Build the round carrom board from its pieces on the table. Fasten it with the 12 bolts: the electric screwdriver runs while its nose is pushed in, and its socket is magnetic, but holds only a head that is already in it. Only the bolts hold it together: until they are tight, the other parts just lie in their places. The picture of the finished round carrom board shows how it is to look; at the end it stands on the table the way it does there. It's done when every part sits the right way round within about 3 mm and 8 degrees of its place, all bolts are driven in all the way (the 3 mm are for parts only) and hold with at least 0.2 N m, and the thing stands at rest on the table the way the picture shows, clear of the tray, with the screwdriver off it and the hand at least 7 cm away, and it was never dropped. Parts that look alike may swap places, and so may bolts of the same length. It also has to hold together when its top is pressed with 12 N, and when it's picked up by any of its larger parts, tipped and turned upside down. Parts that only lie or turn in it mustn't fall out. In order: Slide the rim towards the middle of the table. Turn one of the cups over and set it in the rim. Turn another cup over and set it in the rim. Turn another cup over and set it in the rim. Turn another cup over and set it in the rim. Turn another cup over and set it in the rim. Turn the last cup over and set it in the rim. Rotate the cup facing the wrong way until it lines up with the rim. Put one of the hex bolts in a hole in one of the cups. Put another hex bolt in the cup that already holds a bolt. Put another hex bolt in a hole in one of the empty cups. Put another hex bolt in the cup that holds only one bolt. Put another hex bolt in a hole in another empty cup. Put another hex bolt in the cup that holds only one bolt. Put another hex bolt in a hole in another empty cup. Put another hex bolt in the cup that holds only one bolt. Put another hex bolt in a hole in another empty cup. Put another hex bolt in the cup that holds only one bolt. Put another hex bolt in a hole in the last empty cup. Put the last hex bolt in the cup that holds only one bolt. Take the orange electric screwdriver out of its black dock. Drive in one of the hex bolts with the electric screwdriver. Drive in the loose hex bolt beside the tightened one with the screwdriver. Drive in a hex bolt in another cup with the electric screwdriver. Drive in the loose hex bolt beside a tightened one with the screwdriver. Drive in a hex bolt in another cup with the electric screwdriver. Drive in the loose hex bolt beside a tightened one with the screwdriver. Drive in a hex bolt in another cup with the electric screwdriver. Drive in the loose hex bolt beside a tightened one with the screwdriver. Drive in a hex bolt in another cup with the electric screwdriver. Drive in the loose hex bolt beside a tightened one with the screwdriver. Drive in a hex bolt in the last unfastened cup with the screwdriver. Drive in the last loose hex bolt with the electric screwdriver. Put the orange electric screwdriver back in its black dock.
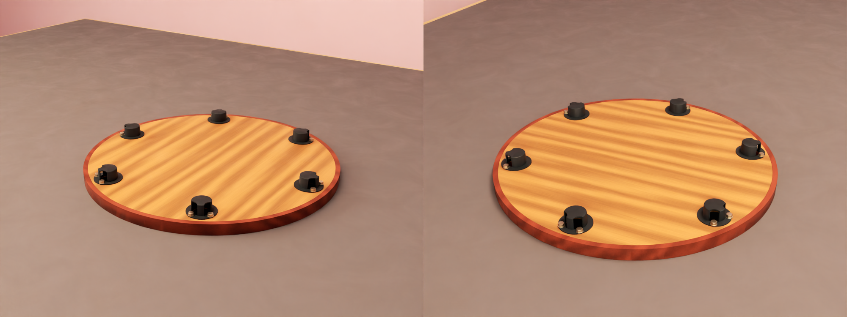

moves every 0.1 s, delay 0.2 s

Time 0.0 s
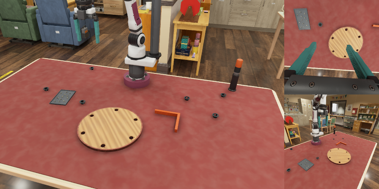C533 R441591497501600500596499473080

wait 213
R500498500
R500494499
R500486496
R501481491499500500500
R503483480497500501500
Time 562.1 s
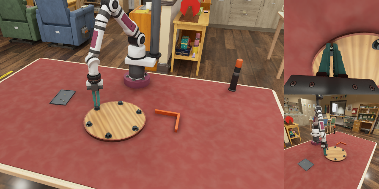C533 R443679493502600492599499513006

R499501501
R499501500
R500501499
hold
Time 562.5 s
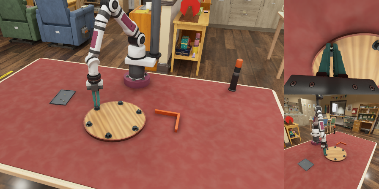C533 R443679493502600492599499513006

hold
R501501500
hold
R500501500
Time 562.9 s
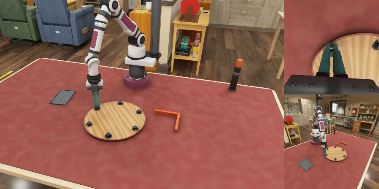C533 R443680493502600492599499513006

hold
hold
R500501499
hold
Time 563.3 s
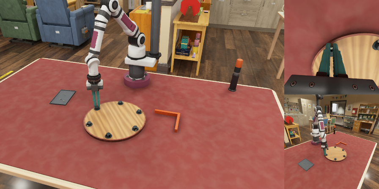C533 R443680493502600492599499513006

hold
hold
hold
hold
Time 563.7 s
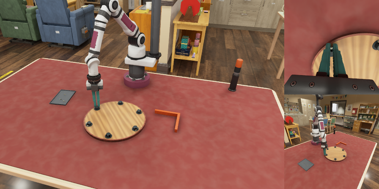C533 R443680493502600492599499513006

R500501499500500500515
R500501499500500500506
hold
R500500500
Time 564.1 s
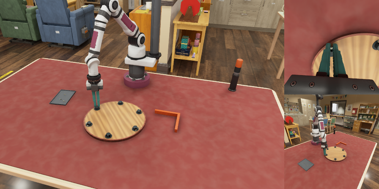C533 R443680493502600493599499513012

hold
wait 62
R500499500
R500496501
R499489502
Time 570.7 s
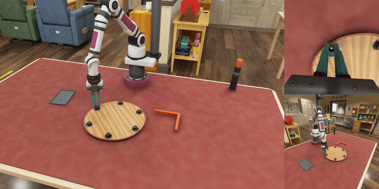C533 R443680493502600492599499513012

R498478502500501500500
R496472503500503500500
R491473506501506499500
R484480510502511498500
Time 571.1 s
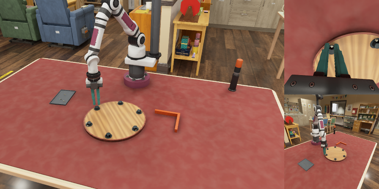C533 R442673494501600492599500512012

R477489514504515498500
R472497517504518498500
R470500518504519498500
R470501518505519499500
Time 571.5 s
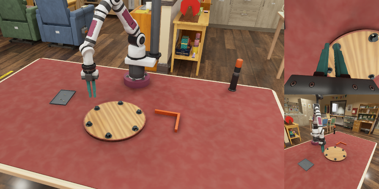C533 R437666498503600494600497498012

R470501517505519499500
R471501517504519499500
R471500517504520498500
R472500517505520498500
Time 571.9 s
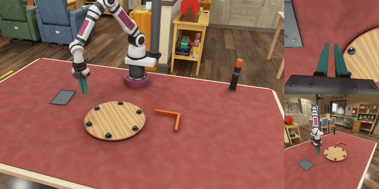C533 R423666506505600499595495468012

R471500517505520499500
R471500517504519499500
R471500518504519499500
R471501518504519499500
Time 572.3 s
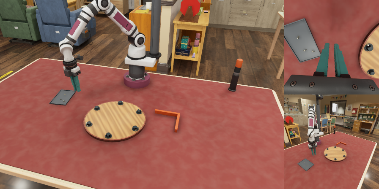C533 R411666513509600503582495442012

R471504518504519499500
R471510517504519499500
R472519517504518499500
R477525514503515499500
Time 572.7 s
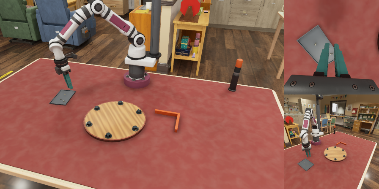C533 R401667520512599505565496424012

R484526510502510499500
R491522505502506500500
R496517502
R499511500
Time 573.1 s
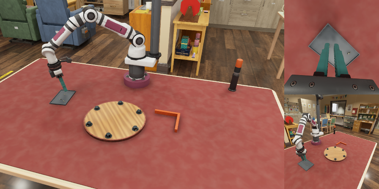C533 R391676526517598507547498412012

hold
hold
hold
hold
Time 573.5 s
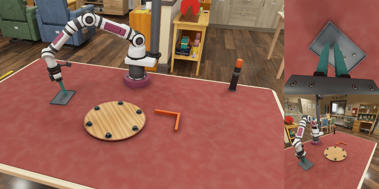C533 R390680527516598507545499411012

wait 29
R499502500
R499503500
R499504500
R499503499
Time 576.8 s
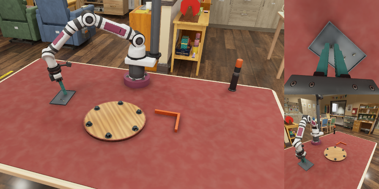C533 R390681527516598507545499411012

R499503499
R500502500
hold
hold
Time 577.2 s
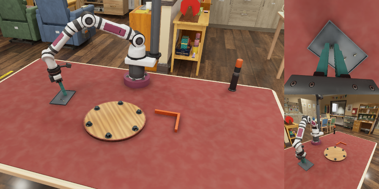C533 R390682527516598507545499411012

hold
R500500500500500500495
hold
hold
hold
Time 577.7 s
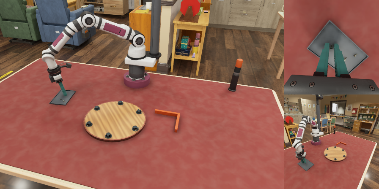C533 R390682527516598507545499411007

hold
R500500500500500500497
hold
hold
hold
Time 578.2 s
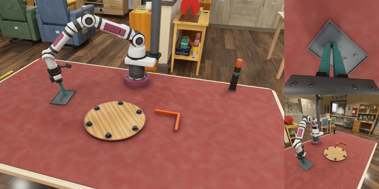C533 R390682527516598507545499411006

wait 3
R500498500
R500494500500499500500
R502488500500498500500
R505484499500496500500
R510486498500492500500
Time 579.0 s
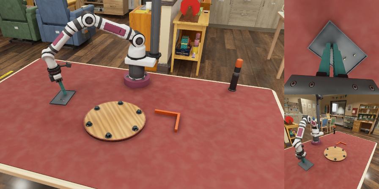C533 R390681527516598508546499411006

R515491496500487500500
R519496495500484500500
R522499495500482499500
R522500495500481499500
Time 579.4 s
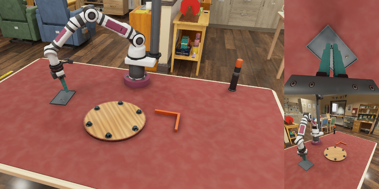C533 R396676525514599510561499421006

R522500493500481500500
R521500493500481500500
R521500494501481499500
R521500495501481499500
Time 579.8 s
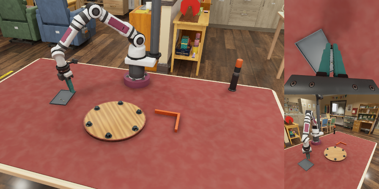C533 R405676522510599513580500440006

R521500495500481500500
R520500495500482500500
R520500495500482499500
R520500495500481499500
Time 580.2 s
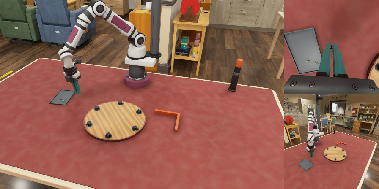C533 R414676520506598516593500464006

R520501495500481499500
R518506495500484500500
R516512495500487500500
R511515497500491499500
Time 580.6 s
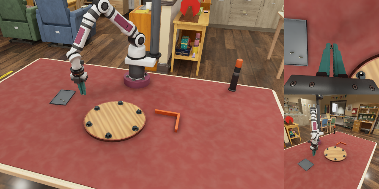C533 R421676518503598518599500487006

R507514499
R503511499
R501507499500500500500
hold
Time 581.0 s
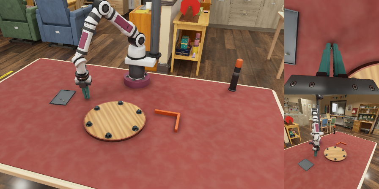C533 R425682517501598518600499497006

R500501500500500500510
hold
hold
hold
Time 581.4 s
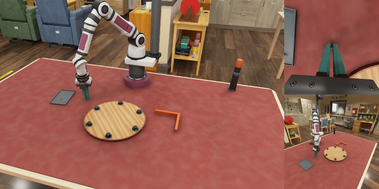C533 R425683517501598518600499498010

hold
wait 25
R500500500502500500500
R500499500506500500500
R500498500511499500500
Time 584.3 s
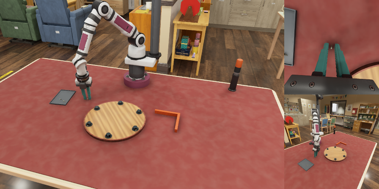C533 R425683517502598519600499498016

R500497501515499500500
R500497501518500501500
R500498500519500501500
R500499500519500500500
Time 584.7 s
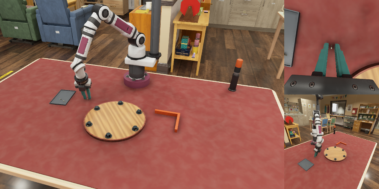C533 R425682517502592538600499498016

R500500500518500500500
R500500500518500500500
R500500500518499500500
R500499500519499500500
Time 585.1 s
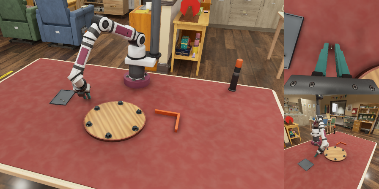C533 R425682517502579561600499498016

R501499500519500500500
R501500500518500501500
R501500500518499500500
R500500500519499500500
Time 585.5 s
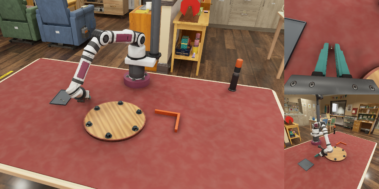C533 R425681517502560580600499498016

R500500499519500500500
R500500500516500500500
R500501500512500500500
R500501500507500500500
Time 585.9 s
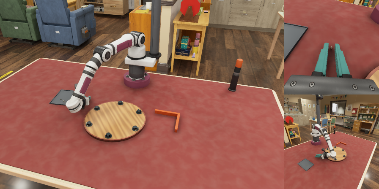C533 R425681517502538592600499498016

hold
hold
hold
hold
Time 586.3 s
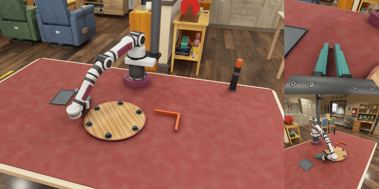C533 R425681517502533594600499498016

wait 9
R500501501
hold
R500501500
R500501500
hold
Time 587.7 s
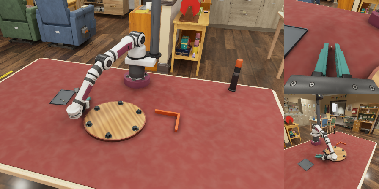C533 R425682517502533595600499498016

hold
R500500500500500500484
hold
hold
hold
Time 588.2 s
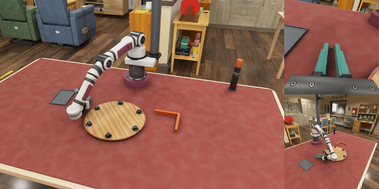C533 R425682517502533595600499498015

hold
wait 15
R500498500
R500493500500499500500
R501484499499498499500
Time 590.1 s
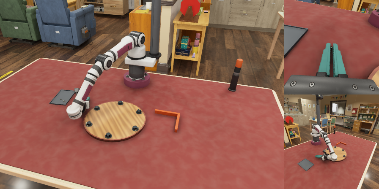C533 R425682517502533595600499498006

R502476498498496497500
R503475496496493495500
R503480494494491492500
R504488492492489490500
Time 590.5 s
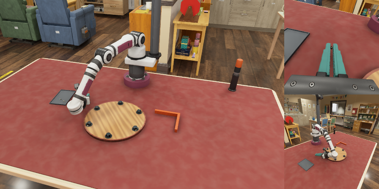C533 R426674516497536593600496505006

R505495491492487490500
R505499491491486490500
R505500491491487489500
R505500491491487489500
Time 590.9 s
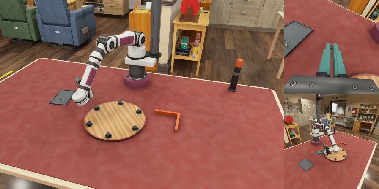C533 R428670513487548587596484524006

R505500491491487489500
R505500491490486489500
R505499491491486489500
R505499490491487490500
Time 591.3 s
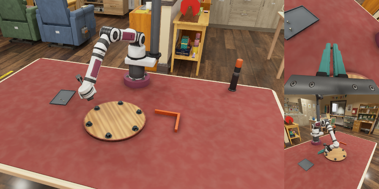C533 R430671509479561576586474544006

R505499490491487490500
R505499490491487489500
R504499490491487489500
R504500491491487489500
